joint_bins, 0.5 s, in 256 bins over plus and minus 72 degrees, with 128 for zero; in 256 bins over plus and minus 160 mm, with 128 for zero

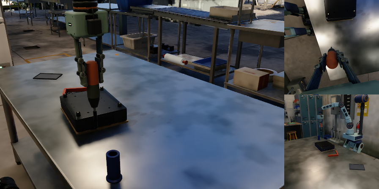R joints 55 21 16 85 -5 75 -130, 400 -341 284, 1 0 -100, 100 3 1, 36. Torso joints 282. Base. Camera 85 -1018 532, 54 75 -38, 81 -59 -1

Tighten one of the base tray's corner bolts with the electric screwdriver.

121 111 138 154 132 120 117 50 128 128 128 128
